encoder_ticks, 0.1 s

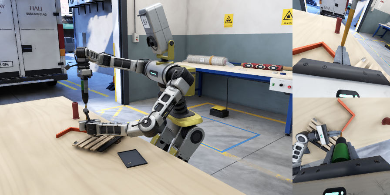R joints 101 25 -82 81 98 -103 50, 489 -101 1019, 0 1 -100, 14 -99 -1, 37. L joints 45 16 -58 67 126 -50 92, 490 -89 833, 0 -99 -17, -100 0 0, 1. Torso joints 351. Base. Camera 666 1271 1306, -36 -90 -24, -93 37 -1
3192,2332,1111,2973,3164,878,2617,37,2556,2233,1389,2811,3482,1479,3095,1,351,0,0,2048

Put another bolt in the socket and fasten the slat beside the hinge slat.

3194,2330,1110,2974,3162,876,2687,0,2555,2234,1391,2812,3484,1478,3093,0,351,0,0,2048
